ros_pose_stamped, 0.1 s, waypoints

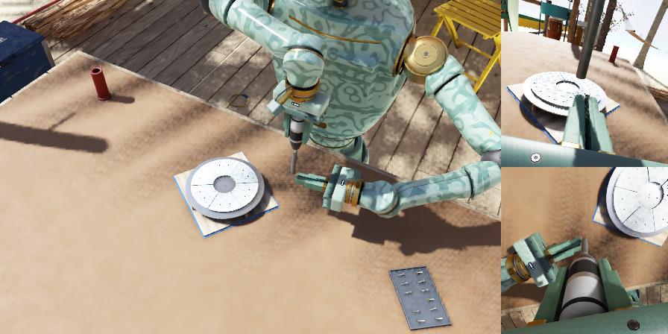R 483 65 279, 0 1 -100, 1 -100 -1, 33. L 470 83 119, 15 -99 -7, -99 -15 0, 2. Base. Camera 1157 340 976, -57 -34 -75, -51 86 0
right_pose: {position: {x: 0.4832, y: 0.0652, z: 0.2786}, orientation: {x: -1.000, y: -0.004, z: 0.000, w: 0.003}}
right_gripper: {position: 0.0327}
left_pose: {position: {x: 0.4698, y: 0.0830, z: 0.1188}, orientation: {x: 0.555, y: -0.477, z: 0.515, w: 0.445}}
left_gripper: {position: 0.0024}
base: {forward: 0.0000, left: 0.0000, turn_left: 0.000}

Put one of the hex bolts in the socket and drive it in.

right_pose: {position: {x: 0.4831, y: 0.0653, z: 0.2796}, orientation: {x: -1.000, y: -0.004, z: 0.000, w: 0.003}}
right_gripper: {position: 0.0227}
left_pose: {position: {x: 0.4708, y: 0.0749, z: 0.1188}, orientation: {x: 0.556, y: -0.477, z: 0.516, w: 0.445}}
left_gripper: {position: 0.0055}
base: {forward: 0.0000, left: 0.0006, turn_left: 0.000}
